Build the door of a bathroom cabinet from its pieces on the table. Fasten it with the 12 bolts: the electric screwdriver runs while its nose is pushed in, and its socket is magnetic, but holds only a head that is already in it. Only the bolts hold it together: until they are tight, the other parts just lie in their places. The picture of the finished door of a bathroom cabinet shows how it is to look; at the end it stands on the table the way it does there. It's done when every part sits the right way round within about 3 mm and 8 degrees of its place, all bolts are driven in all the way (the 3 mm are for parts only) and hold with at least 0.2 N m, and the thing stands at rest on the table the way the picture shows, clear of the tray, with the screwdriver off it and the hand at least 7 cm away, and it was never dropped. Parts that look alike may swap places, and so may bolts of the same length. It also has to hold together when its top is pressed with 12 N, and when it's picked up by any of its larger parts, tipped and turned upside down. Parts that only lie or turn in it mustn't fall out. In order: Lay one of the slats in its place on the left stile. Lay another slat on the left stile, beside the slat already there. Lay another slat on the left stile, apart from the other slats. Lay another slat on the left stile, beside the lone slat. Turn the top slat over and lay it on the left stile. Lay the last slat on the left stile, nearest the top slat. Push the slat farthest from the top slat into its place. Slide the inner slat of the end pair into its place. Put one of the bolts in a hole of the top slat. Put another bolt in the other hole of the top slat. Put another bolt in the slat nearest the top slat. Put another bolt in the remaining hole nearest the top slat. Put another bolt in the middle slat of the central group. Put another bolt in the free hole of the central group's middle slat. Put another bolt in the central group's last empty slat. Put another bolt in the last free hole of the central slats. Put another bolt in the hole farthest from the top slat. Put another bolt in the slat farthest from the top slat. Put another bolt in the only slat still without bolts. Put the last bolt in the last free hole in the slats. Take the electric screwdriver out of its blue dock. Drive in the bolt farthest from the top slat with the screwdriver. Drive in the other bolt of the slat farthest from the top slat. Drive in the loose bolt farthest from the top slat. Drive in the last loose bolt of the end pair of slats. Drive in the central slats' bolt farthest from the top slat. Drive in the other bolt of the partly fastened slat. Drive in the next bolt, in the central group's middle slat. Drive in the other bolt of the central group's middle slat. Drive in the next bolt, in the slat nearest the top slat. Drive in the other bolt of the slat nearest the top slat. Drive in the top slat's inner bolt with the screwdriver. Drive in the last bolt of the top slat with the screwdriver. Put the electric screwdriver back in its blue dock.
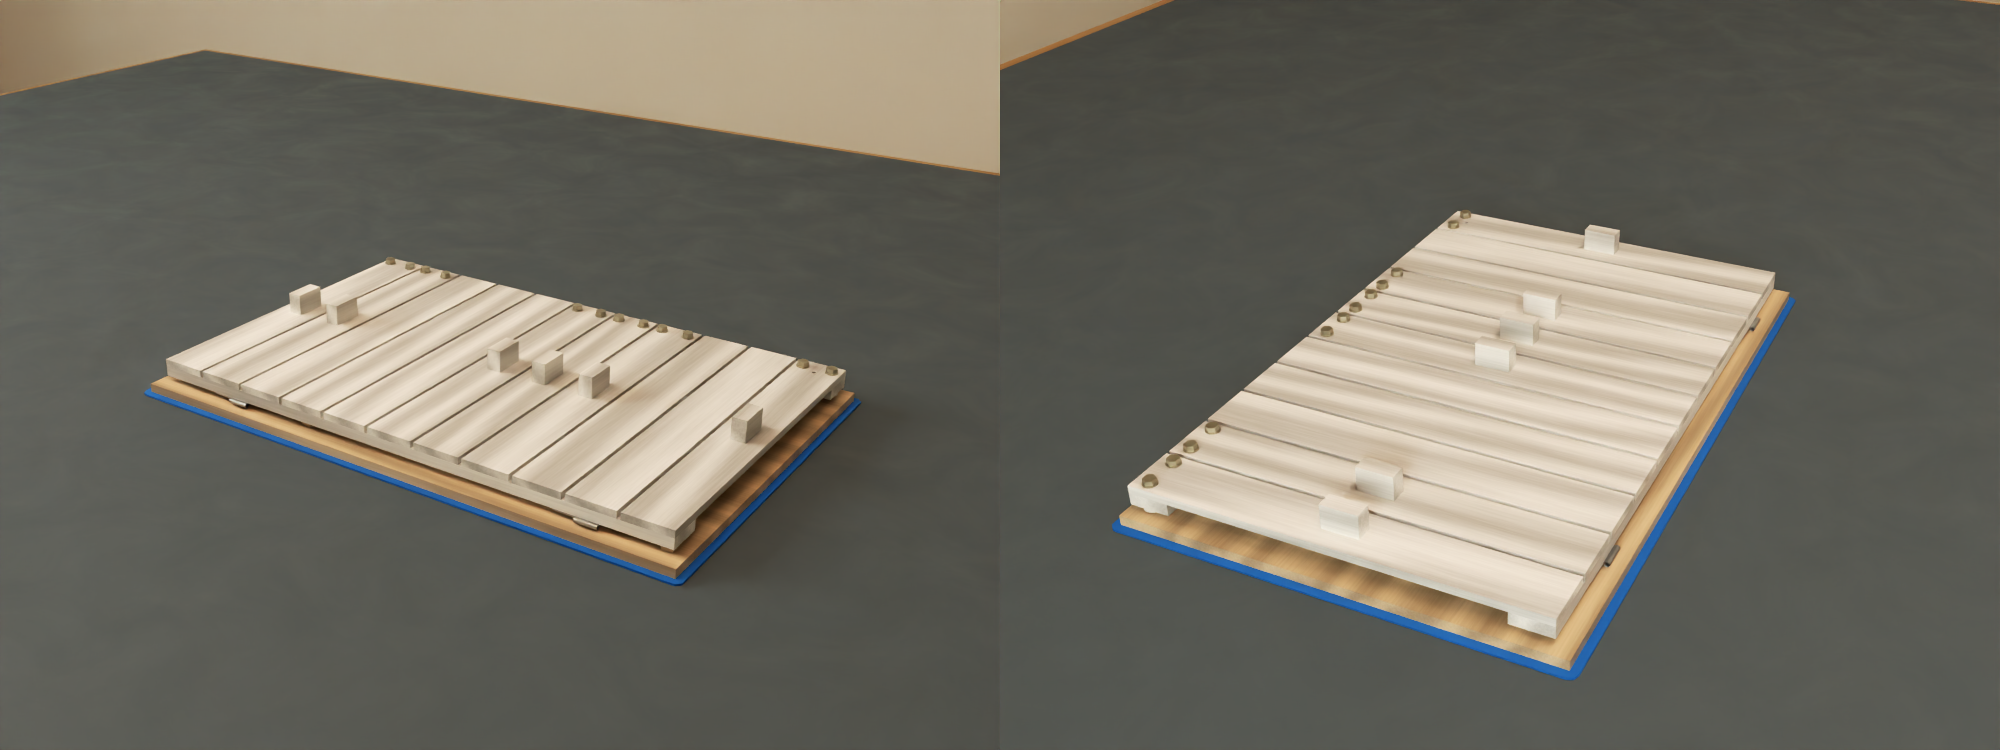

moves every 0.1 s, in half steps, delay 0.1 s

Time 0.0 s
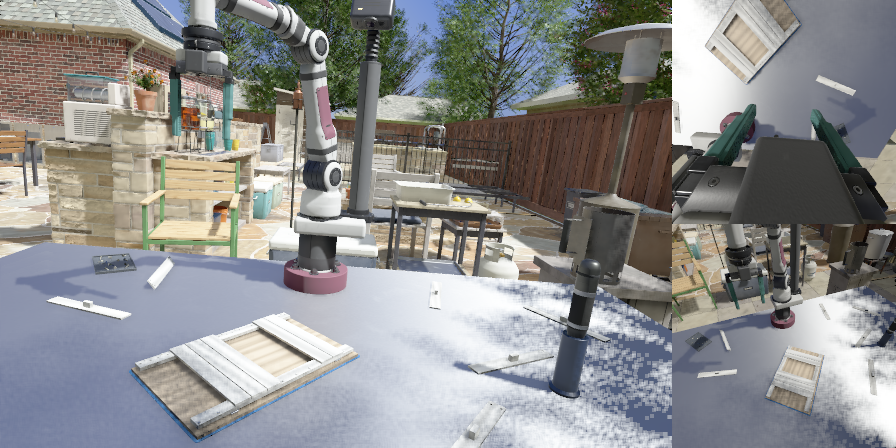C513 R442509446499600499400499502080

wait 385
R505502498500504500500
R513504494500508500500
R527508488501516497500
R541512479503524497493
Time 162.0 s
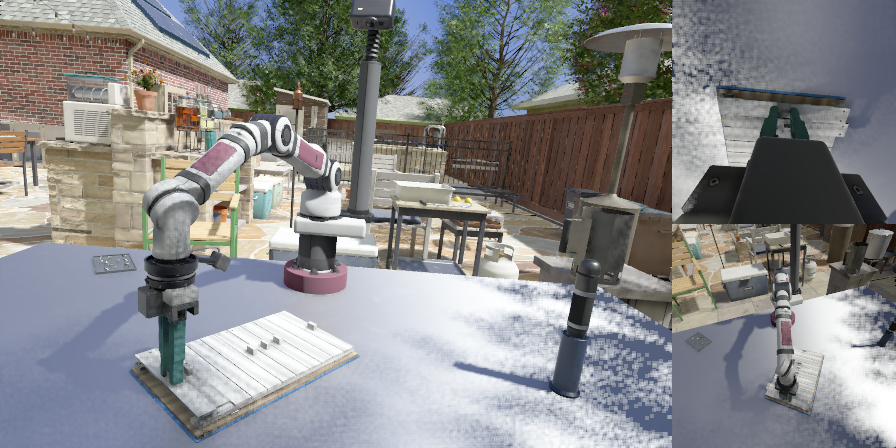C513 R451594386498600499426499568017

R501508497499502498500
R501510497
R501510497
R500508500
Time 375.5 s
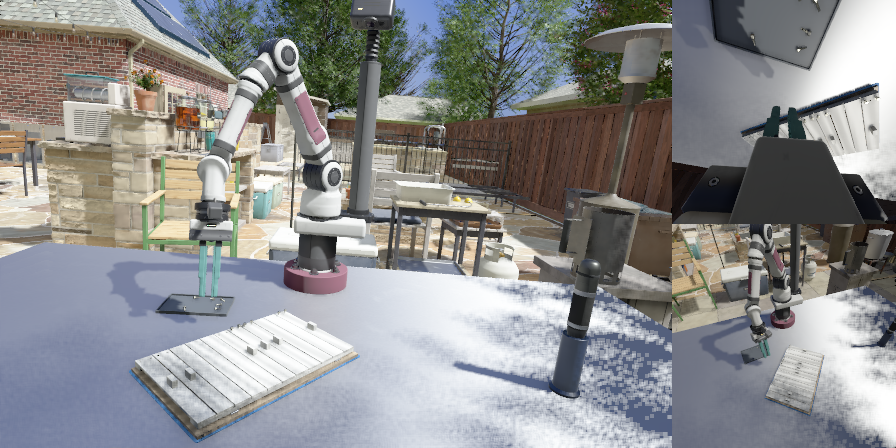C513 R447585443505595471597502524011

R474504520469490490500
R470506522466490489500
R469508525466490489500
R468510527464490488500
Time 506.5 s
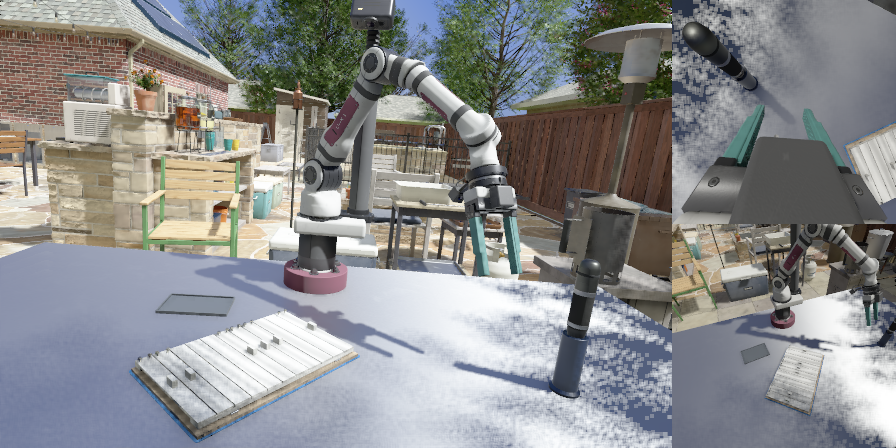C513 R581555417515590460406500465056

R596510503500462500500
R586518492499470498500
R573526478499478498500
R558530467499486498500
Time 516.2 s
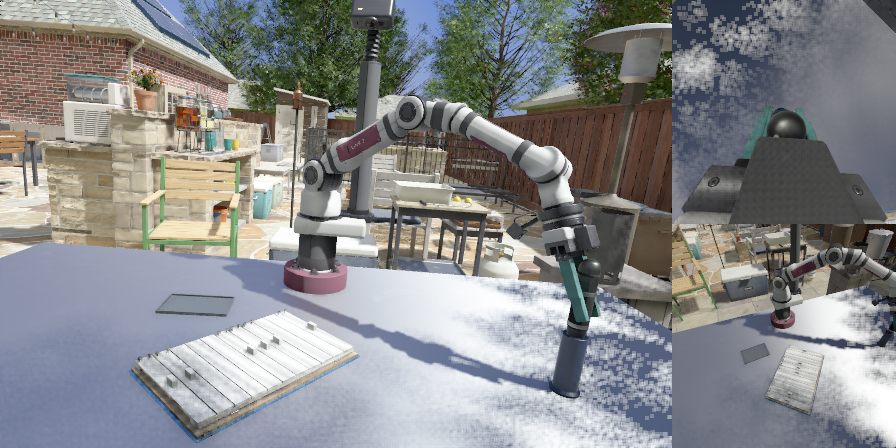C513 R611566404525590464419499441031

R498454501
R500434500
R500422500
R501412502
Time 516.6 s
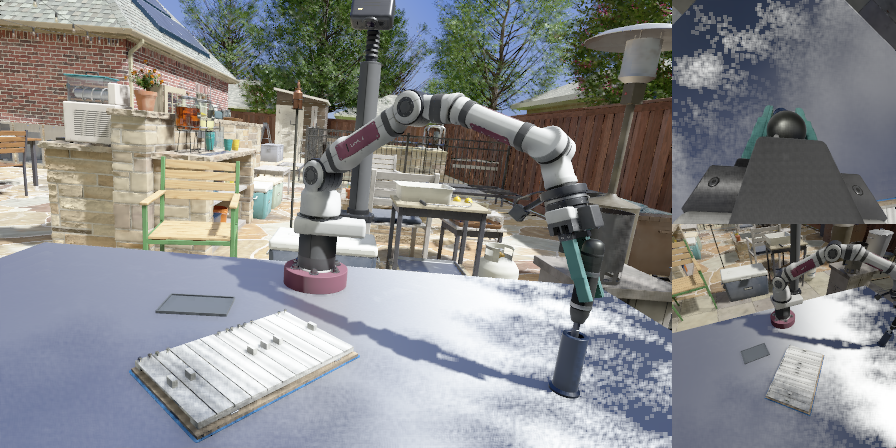C513 R611556404525590464419499441031

R500412500
R496416500
R488426499
R471440498500496500500
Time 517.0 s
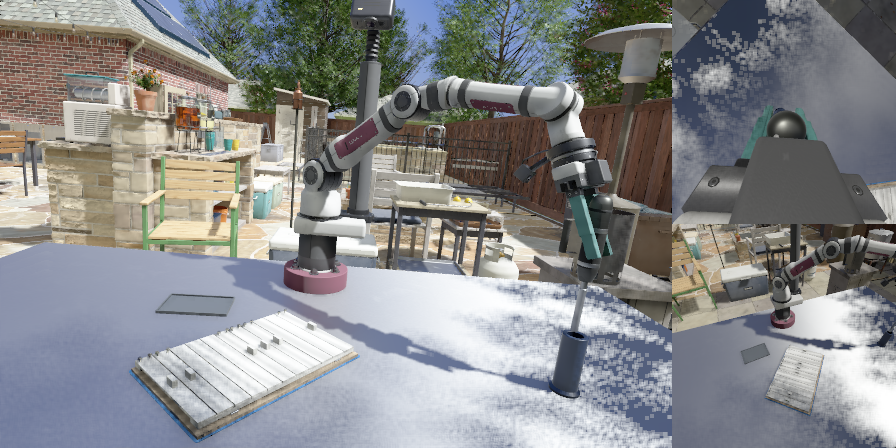C513 R610539405525590464419499441031

R450454496500494500500
R424468497500492500500
R404478497500492500500
R391484497501490502500
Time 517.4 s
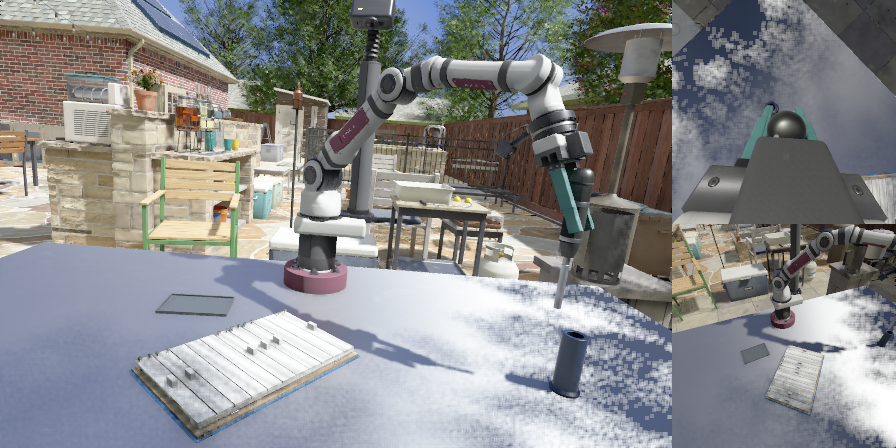C513 R599531404528589465422499438031

R386488496501490502500
R386492496502490504500
R389494497501490502500
R388496496501488502500
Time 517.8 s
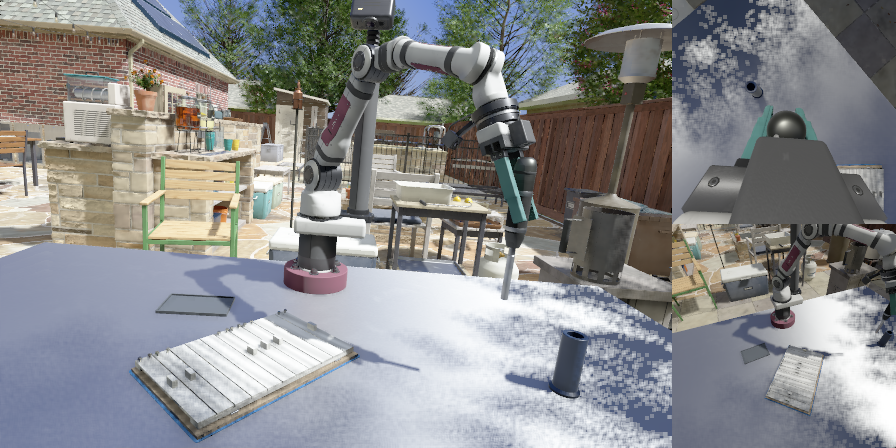C513 R576529403530590467427499432031

R388498496501488502500
R388500496502490504500
R389502497502490504500
R389504497501490502500
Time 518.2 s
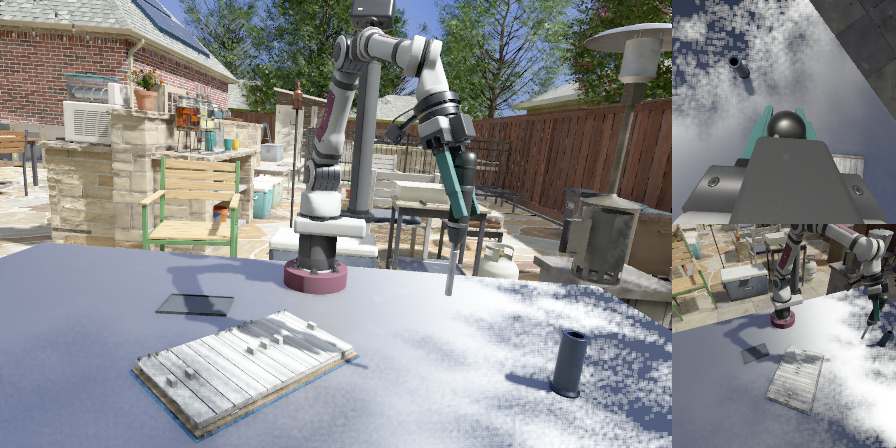C513 R554528402532590470432499426031

R389506497501490502500
R386508496501490502500
R386510496501488502500
R388512496501488502500
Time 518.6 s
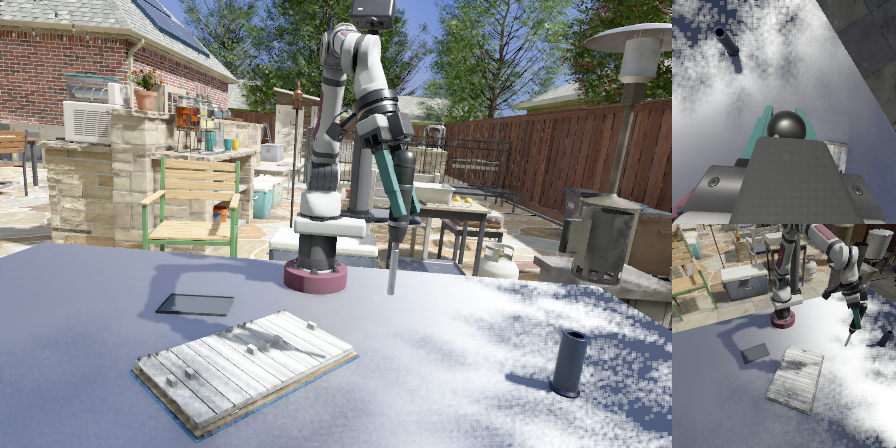C513 R531530401535590472438500421031

R388514496501490502500
R389516497501490502500
R389518497499490503500
R389520497499490503500
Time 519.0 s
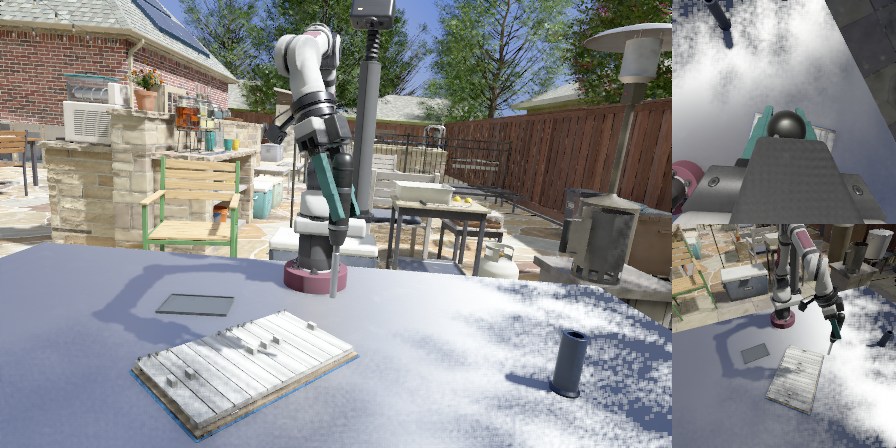C513 R508533401537590476445500417031

R389522497501490502500
R390524499501490502500
R392526498501490502500
R391528497501490502500
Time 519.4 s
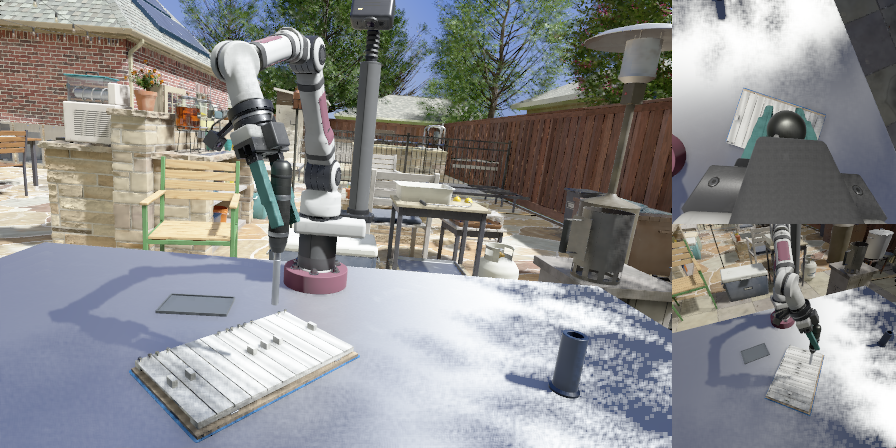C513 R486537401538590478451499413031

R390530495501490502500
R390530495499490503500
R390532495498490501500
R390532495498490501500
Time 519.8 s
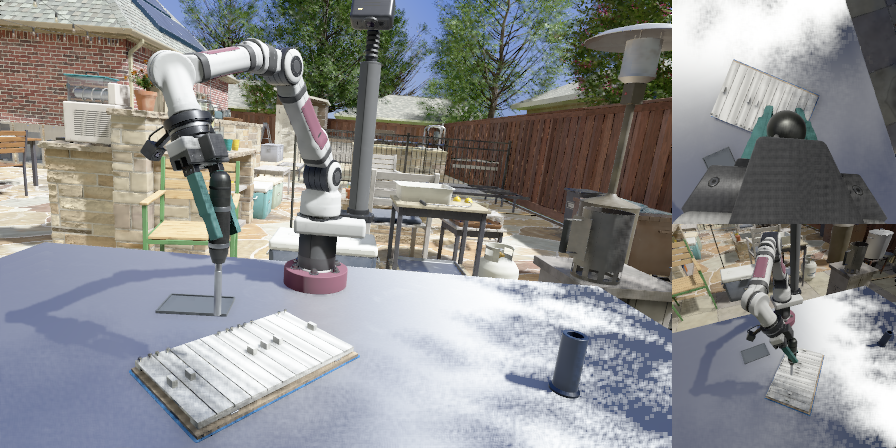C513 R464543400539590482458500409031

R393536496501490502500
R404540495501490502500
R417544496498492501500
R437546498498496501500
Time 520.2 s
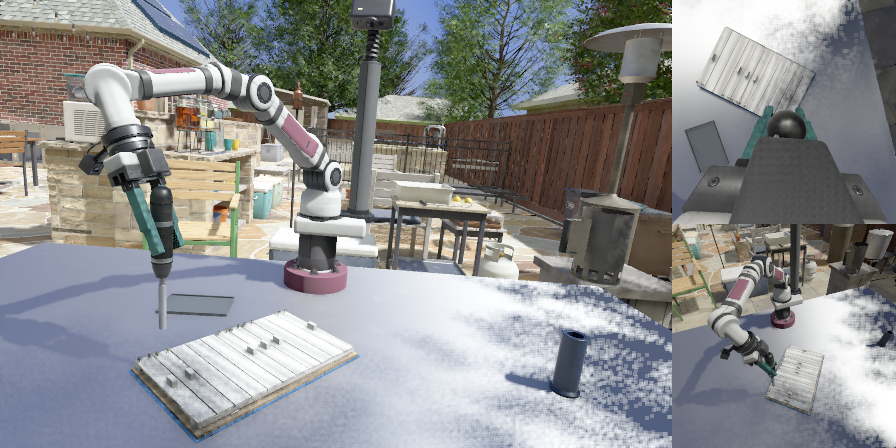C513 R444550399541590485465500406031

R458544499499498503500
R479534498
R492524497
R499512498500500500500
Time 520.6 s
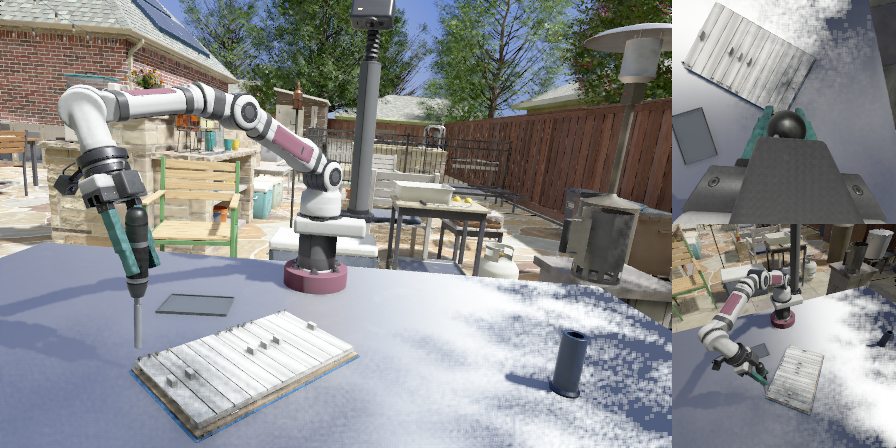C513 R437558399540590485466499406031

hold
hold
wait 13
R501504502499500498500
R503510501498500496500
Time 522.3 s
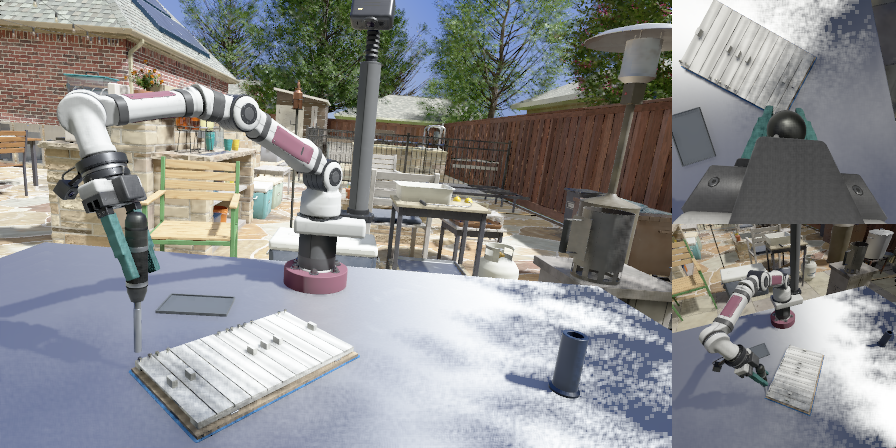C513 R437560399541590485467499406031

R503512501
R502512499
R500512500
R500514500
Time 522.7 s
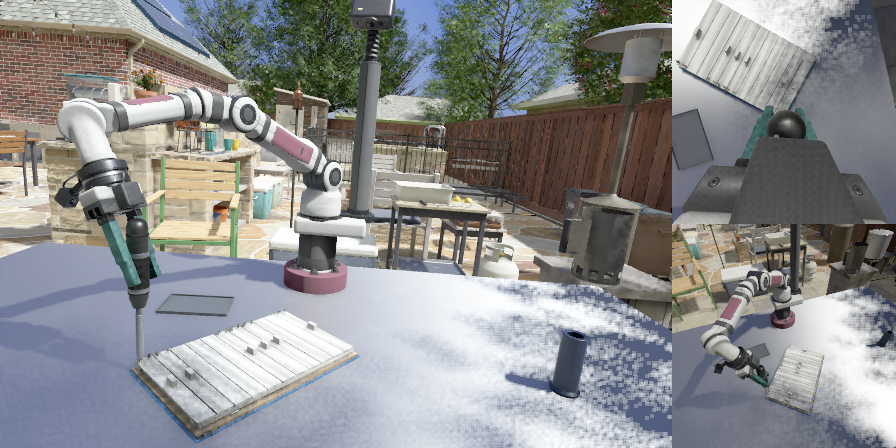C513 R437562399542590484466499406031

R500516500
R502518499
R500516500
R500516500
